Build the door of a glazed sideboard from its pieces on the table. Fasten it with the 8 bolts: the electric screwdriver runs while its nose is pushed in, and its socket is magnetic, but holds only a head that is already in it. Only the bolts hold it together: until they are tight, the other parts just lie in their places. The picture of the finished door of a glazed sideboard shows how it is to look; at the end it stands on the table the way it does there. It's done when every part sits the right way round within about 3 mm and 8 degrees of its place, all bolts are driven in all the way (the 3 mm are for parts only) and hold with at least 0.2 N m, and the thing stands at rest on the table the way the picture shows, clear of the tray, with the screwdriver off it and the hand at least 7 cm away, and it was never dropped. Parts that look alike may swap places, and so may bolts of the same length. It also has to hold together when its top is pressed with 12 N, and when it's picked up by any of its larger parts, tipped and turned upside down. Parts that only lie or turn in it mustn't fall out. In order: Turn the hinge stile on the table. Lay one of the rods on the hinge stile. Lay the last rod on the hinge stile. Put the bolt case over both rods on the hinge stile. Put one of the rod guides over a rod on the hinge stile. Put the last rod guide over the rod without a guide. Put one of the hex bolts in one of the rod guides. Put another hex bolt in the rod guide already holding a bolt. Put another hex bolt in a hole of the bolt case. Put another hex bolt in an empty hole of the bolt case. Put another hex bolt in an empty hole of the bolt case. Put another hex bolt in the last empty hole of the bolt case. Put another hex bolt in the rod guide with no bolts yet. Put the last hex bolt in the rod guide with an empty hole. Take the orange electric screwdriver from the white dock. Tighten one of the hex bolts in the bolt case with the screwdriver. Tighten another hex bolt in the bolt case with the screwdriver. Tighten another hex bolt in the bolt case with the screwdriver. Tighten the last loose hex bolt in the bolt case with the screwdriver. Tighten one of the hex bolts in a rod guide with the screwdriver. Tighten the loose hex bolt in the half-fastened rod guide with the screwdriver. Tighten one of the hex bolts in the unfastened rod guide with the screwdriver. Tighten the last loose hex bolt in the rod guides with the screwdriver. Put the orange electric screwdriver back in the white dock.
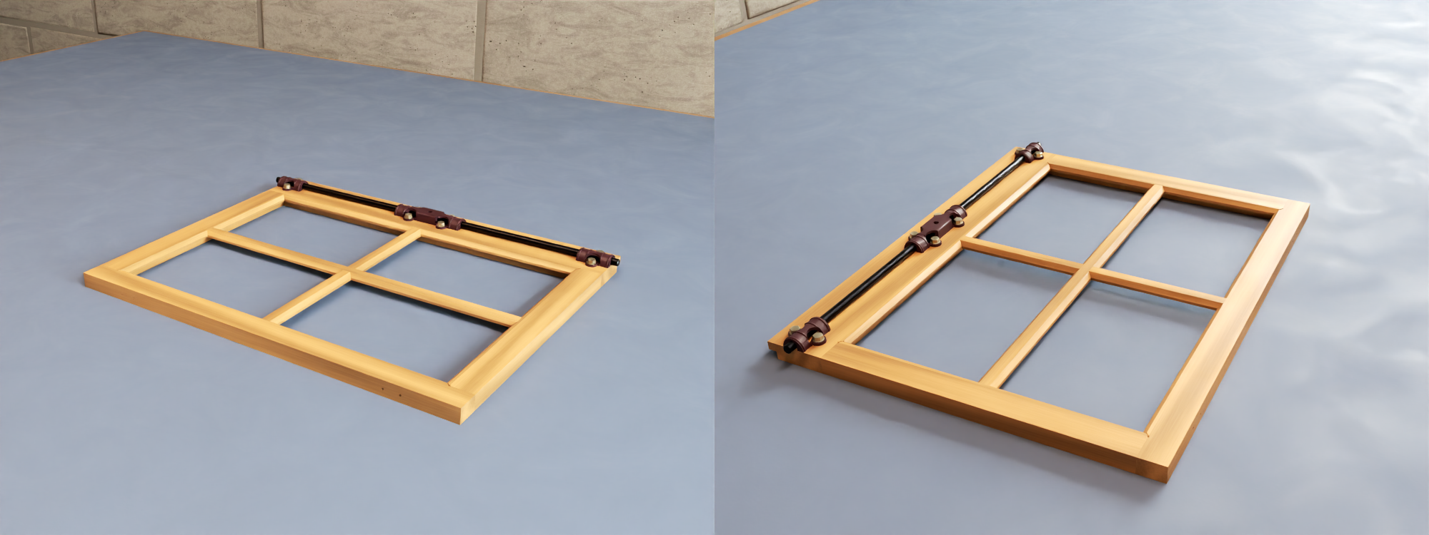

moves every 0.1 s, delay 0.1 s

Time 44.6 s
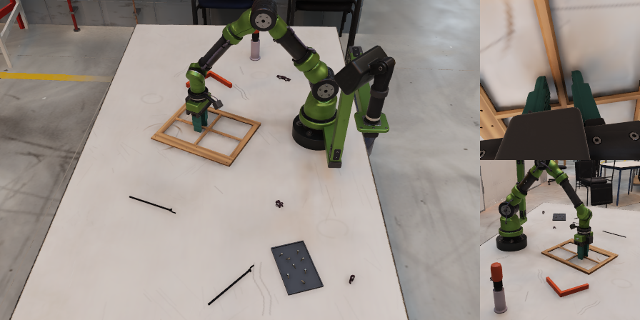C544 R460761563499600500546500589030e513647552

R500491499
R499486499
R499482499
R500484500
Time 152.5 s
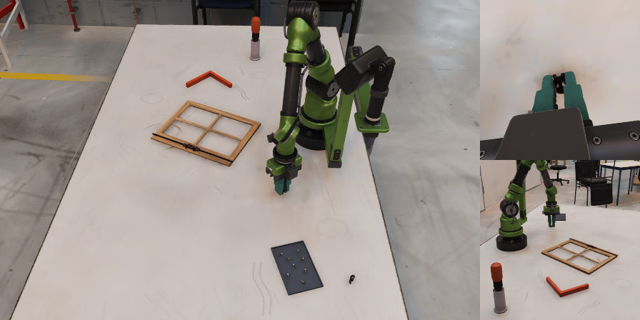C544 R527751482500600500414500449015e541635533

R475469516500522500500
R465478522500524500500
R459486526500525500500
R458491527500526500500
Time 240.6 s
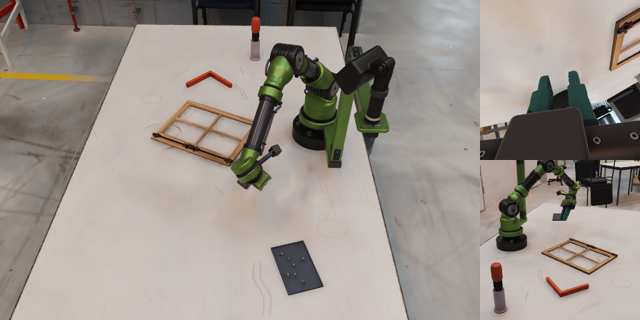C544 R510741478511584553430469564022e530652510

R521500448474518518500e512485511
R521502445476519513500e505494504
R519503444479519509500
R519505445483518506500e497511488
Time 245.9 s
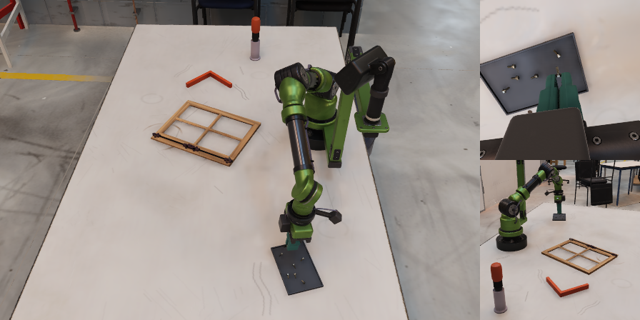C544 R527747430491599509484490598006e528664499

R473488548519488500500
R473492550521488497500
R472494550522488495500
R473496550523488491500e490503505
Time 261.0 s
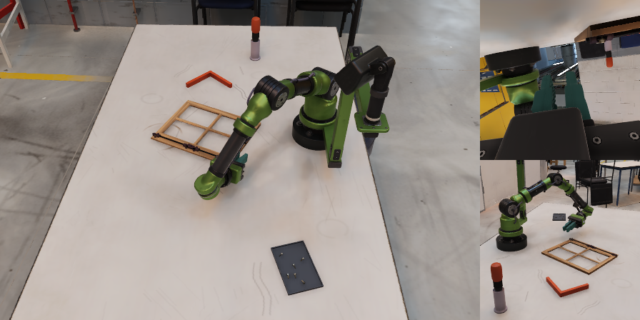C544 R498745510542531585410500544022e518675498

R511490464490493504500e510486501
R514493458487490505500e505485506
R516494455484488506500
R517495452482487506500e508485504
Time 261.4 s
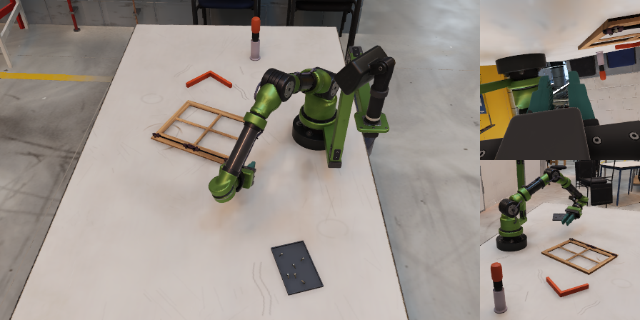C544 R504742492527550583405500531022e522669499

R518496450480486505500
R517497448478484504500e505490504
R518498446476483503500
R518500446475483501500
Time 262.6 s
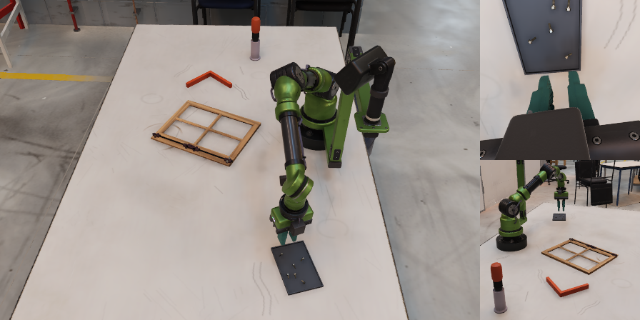C544 R528747424499600504408500461022e526668497

R505523485492494497500
R502520495496497498500
R501514500
R500507501
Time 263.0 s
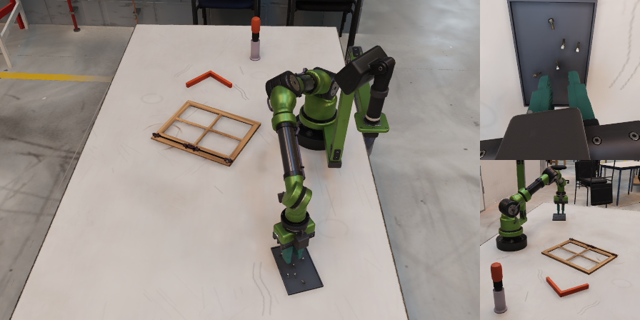C544 R529755420502600496410500456022e524672496

hold
hold
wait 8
R500501500500500500489
R500504500
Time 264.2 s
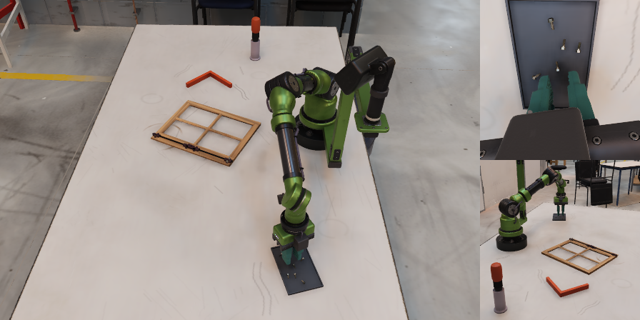C544 R529755420502600496410500456022e524672496

R500507501499501500500
R500508501
R500507501
R501507501
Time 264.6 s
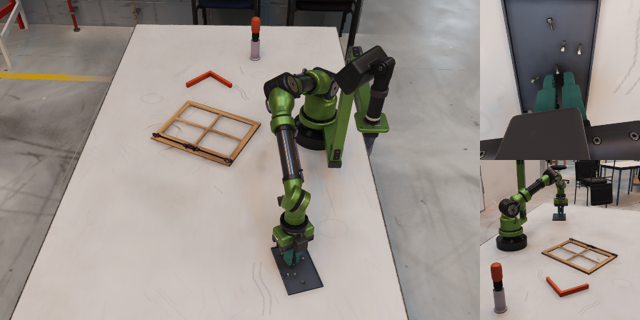C544 R529758421502600495410500457011e523673496

R500506500
hold
R500500500500500500489
hold
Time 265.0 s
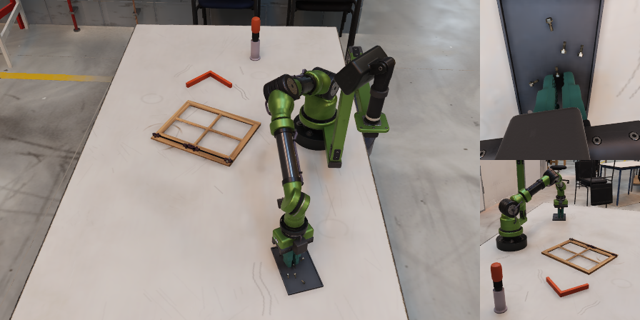C544 R529760421502600495410500457011e523674496

hold
hold
hold
hold
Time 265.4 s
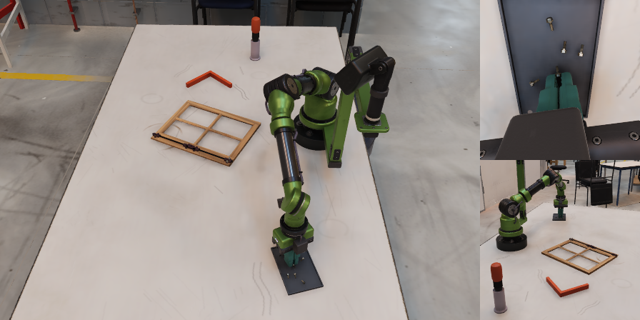C544 R529760421502600495410500457006e523674496

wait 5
Re513491497
hold
hold
R500500500
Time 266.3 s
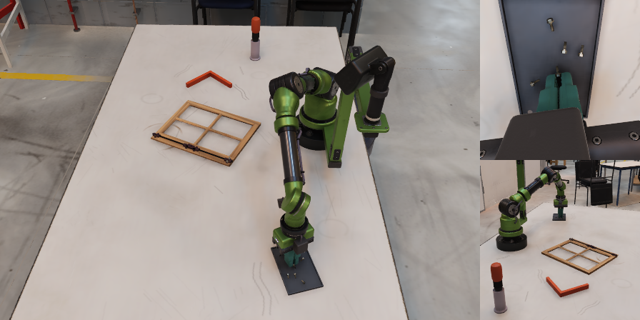C544 R529760421502600495410500457006e526671495

R500493499
R500485500501502500500e497497504
R496476507503511501500
R490471516506520502500
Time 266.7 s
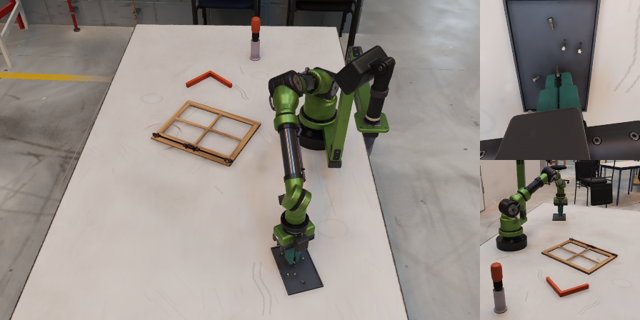C544 R529754422501600497407500464006e526669496

R485474526509527502500
R481482534511533501500
R480488537512535500500
R481491536512535499500
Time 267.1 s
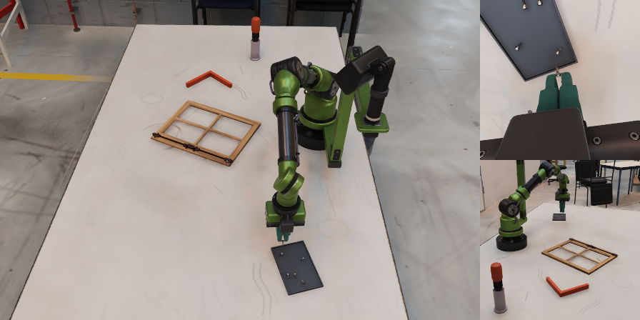C544 R521745435502599511400501509006e527662501

R482494535512534497500
R483495534511534496500
R482496532510535494500
R482497530509535493500
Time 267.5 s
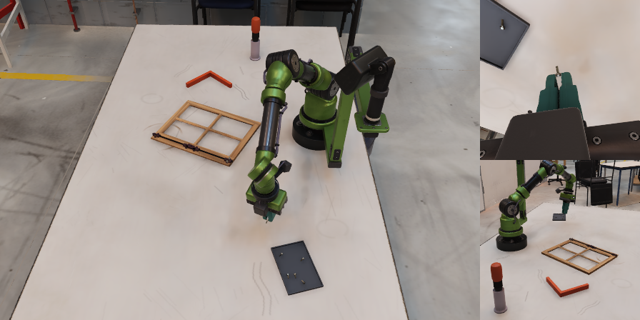C544 R513742450517596523419501558006e522660507

R483498529509534492500
R483497528508534491500
R483497528506535490500
R482498528504535489500
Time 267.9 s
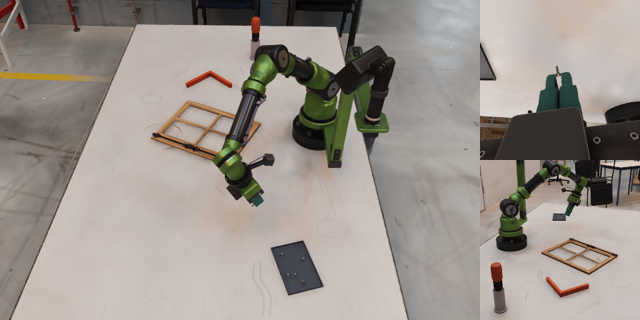C544 R506741462541589518459500591006e515659515

R483498527503534489500
R484498526502534489500
R485499525500534489500
R484500526498535489500
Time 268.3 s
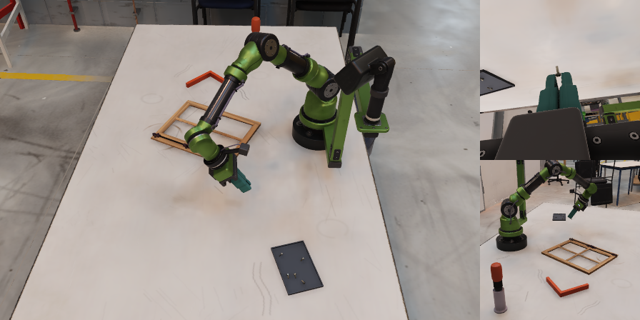C544 R499741473559580493510501599006e510656528

R484500527497535489500
R484500527496534489500
R484500528494534490500
R484500528493534491500
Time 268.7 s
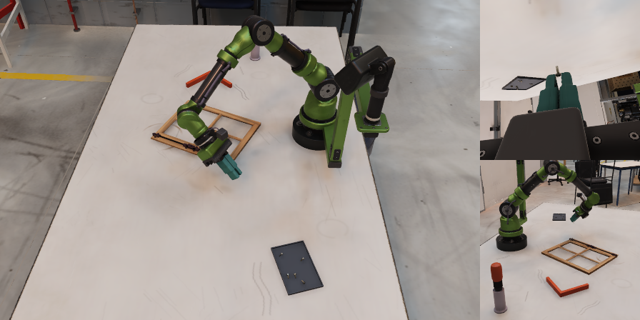C544 R492741485558569457559501581006e509652544

R483501529492535492500
R482502530491535493500
R482503531490534495500
R482504532490534496500
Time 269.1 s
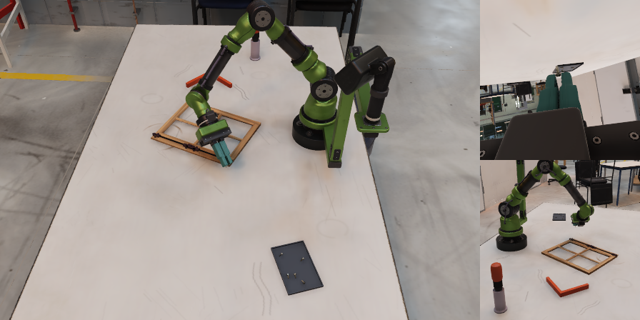C544 R484741499532556424592501540006e511649558

R481505533489535497500
R478505534489535499500
R476506537489534500500
R475507538490532501500
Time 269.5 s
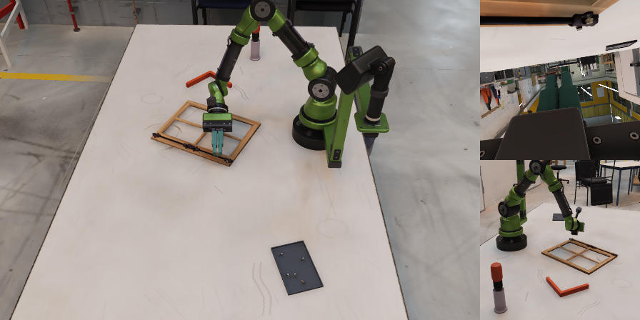C544 R475744514489541410599501488006e514650572

R477508534491527502500
R482509528493521503500
R489510518496514502500
R495509509498508501500
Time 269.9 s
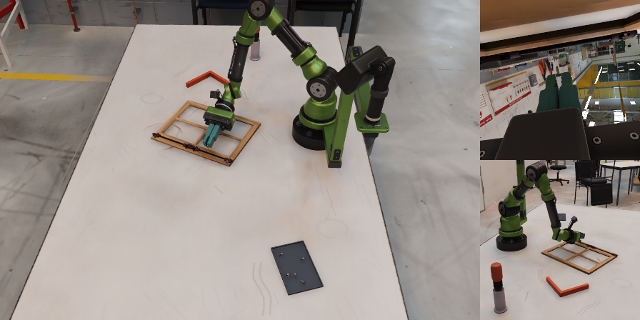C544 R467748526459531414590501457006e512656582

R499506503
R500502500500501500500
hold
hold
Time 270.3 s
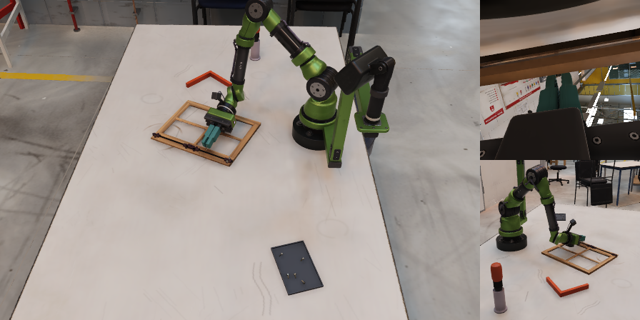C544 R467749527456530416589501454006e511657583

hold
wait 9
R498500501
R494500502
R488501503
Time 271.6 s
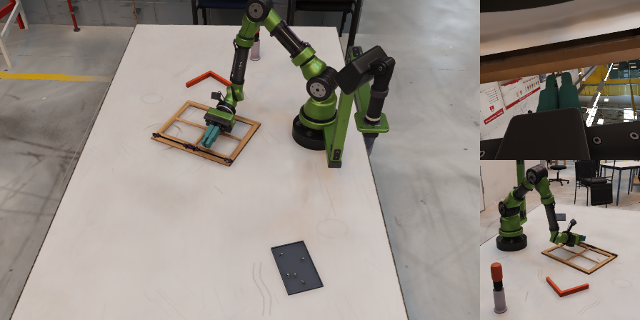C544 R466749527456530415589501454006e511657583

R481501504499500499500
R479502504
R482502504
R487503503
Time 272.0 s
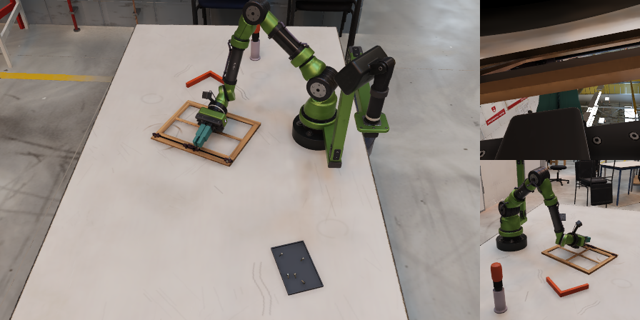C544 R458750529457530415589500454006e509660583

R493505502
R498505501
hold
hold
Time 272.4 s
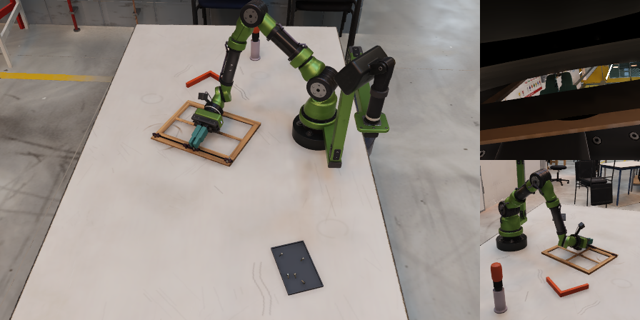C544 R456752530456530415589500454006e507661583

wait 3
R500503500
R500505500
R500504500
R500502500
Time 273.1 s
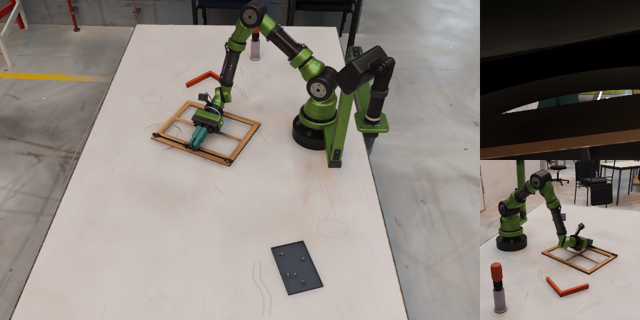C544 R456753530456530415589500454006e507663584

hold
hold
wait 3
R499500500
hold
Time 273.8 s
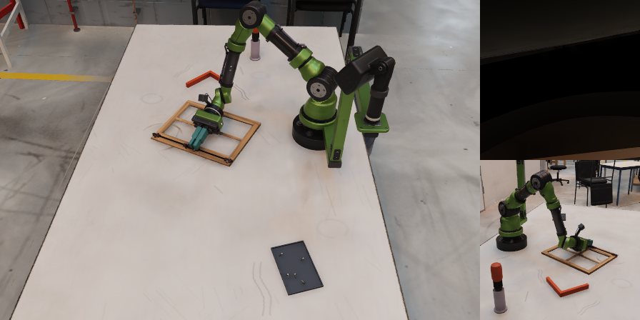C544 R456753530456530415589500454006e506663584

R500500500500500500514
R500500500500500500505
hold
hold
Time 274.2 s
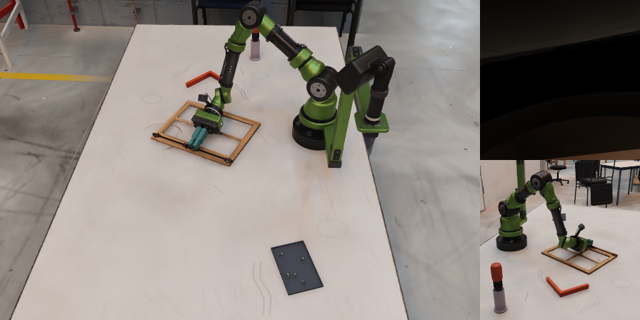C544 R456753530456530415589500454018e506663583

hold
hold
hold
hold
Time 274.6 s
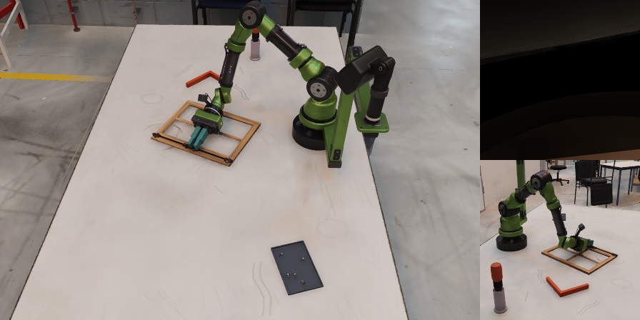C544 R456753530456530415589500454011e506663583

R500498500
R500493500
R503489499
R510489498
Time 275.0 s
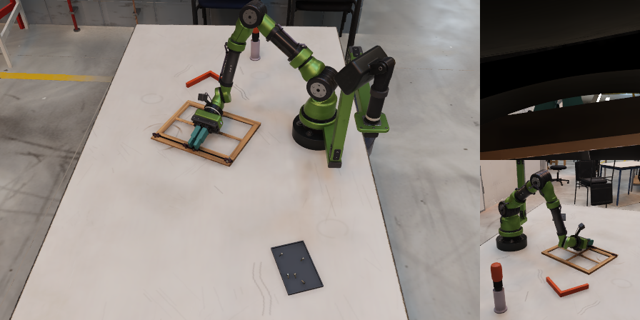C544 R456751530456530415589500454011e508660583

R516492498
R522495497
R522497496
R517498497
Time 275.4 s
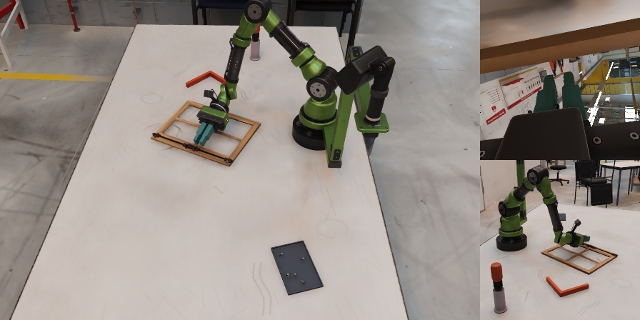C544 R464748528456530415589500454011e512656583

R511499498
hold
hold
R500500500
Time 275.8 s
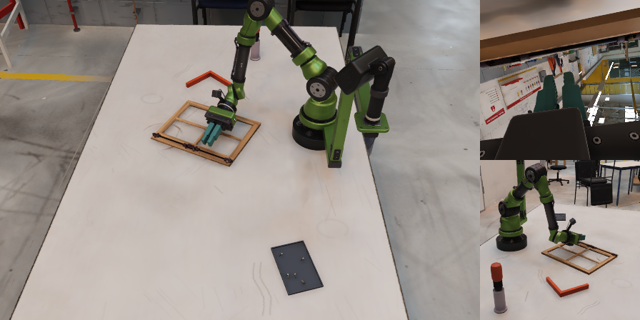C544 R467748528456530415589500454011e513656583

hold
Re497498490
hold
hold
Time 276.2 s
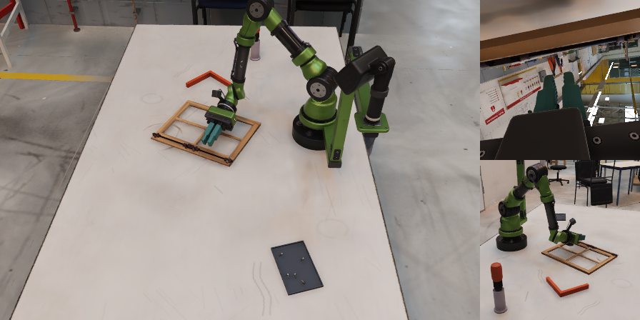C544 R468748528456530415589500454011e512655580

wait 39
R500500500500500500511
R501496498500499500500
R502490496501498499500
R508487488503493499500
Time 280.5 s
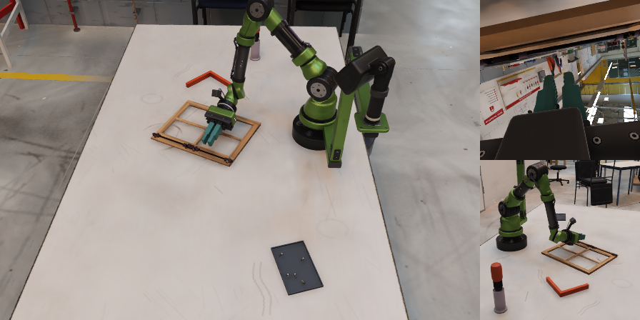C544 R468746527458531415590500455012e513653579

R517488477505487498500
R524490466507480498500
R527490460508476498500
R528491458510472498500
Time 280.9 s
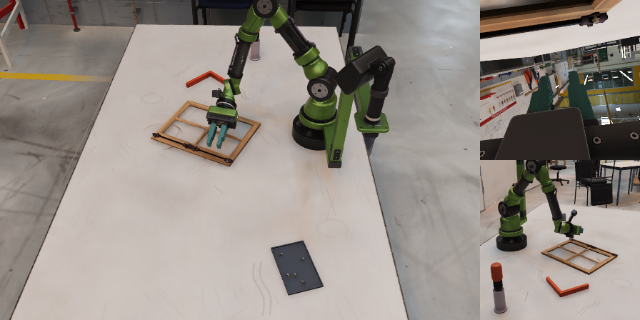C544 R477741513483540410598500481022e517646569

R529492458511469499500
R529493458512468501500
R530495459512468502500
R529497460512467504500
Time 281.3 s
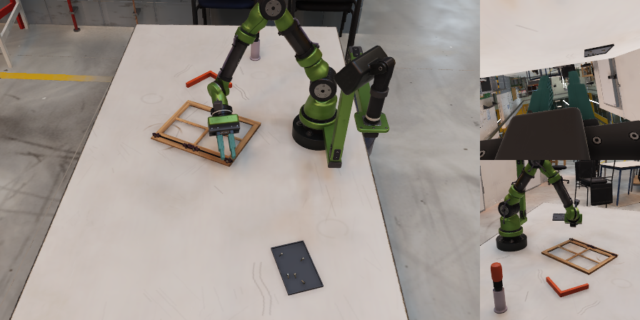C544 R490738495523556420596500528022e519643556

R528499461511467505500
R527501462510467506500
R526502463509467508500
R526502463508467509500
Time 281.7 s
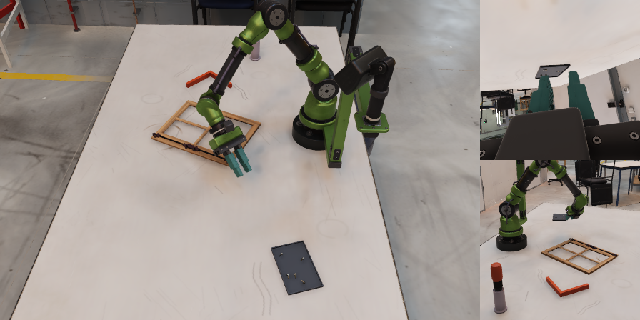C544 R502738478551570450570500571022e518645542

R526502463507468510500
R526502464506468511500
R525504466505467512500
R525506466503468512500
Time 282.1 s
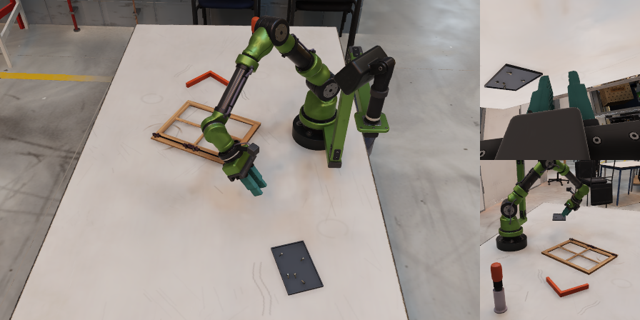C544 R513739462555582484528500596022e518650526

R526506465501468512500
R526506464500469512500
R526506462499470511500
R527507461497472510500
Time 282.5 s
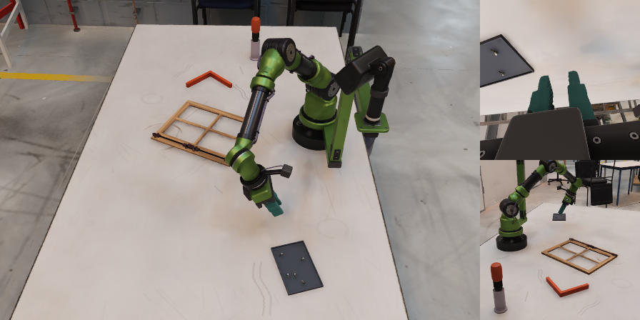C544 R524742446541591508481500598022e523657509

R527509461496473510500e516522467
R525512462496474509500e510527470
R524514464496477508500e507530473
R519517472496481506500e505527479
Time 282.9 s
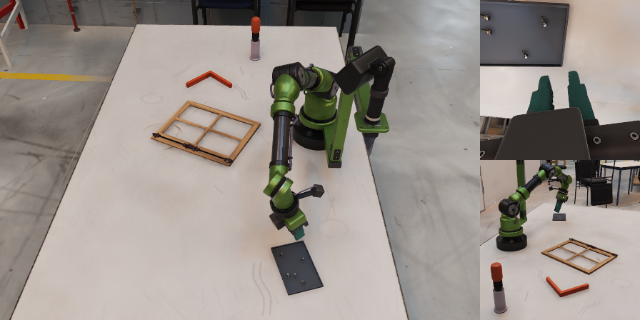C544 R536747430524596516445500584022e529669495

R514520482496485504500e503521486
R507519490497491503500
R502514496e496509497
R499508499499499500500
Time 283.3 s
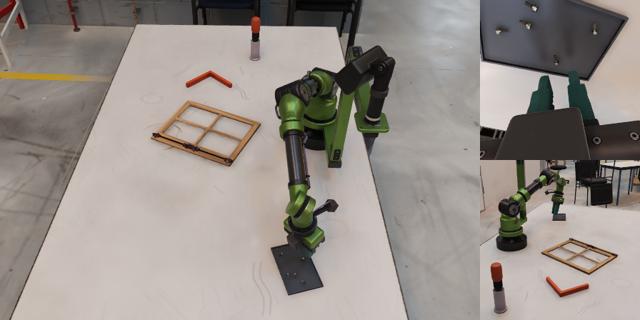C544 R540754425517597515433500574022e529676490

hold
hold
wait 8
R501501500500500500489
R501504500500500501500
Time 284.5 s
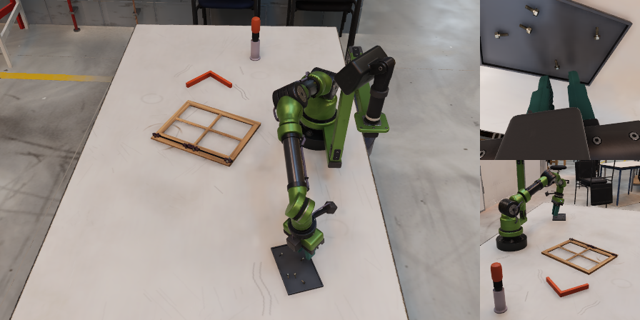C544 R539755425517597515433500574022e529676491

R502506500
R501507500
R500506500
R500506501
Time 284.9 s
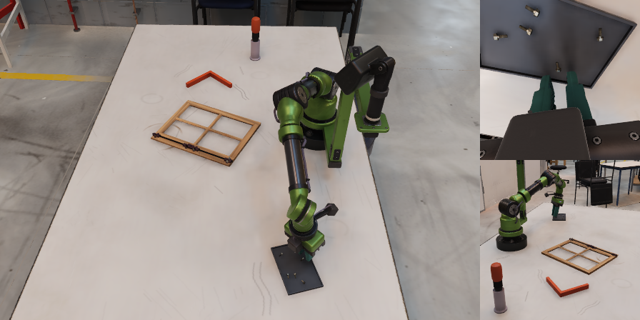C544 R540757425516597515433500574011e529677490

R500505500
R500503500
R500500500500501500489
hold
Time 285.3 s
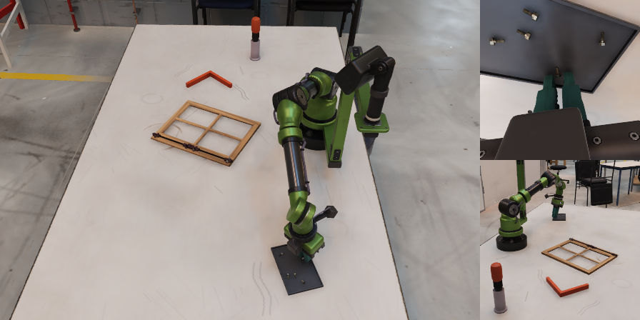C544 R540759425516597515433500574007e529678490

R500500500500500500500
hold
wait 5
Re513492497
hold
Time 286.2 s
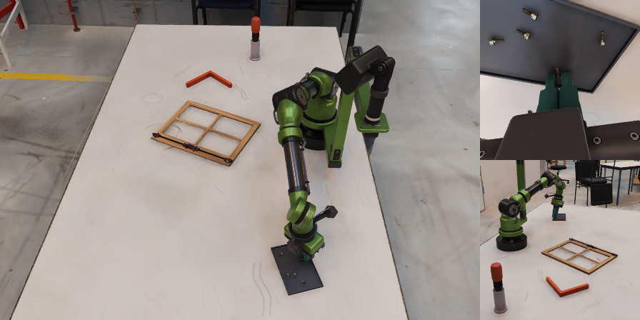C544 R540759425517597515433500574006e531677489

R500497500
R500492500e496499502
R498484502501502500500e491497506
R491475509502507498500e485491513
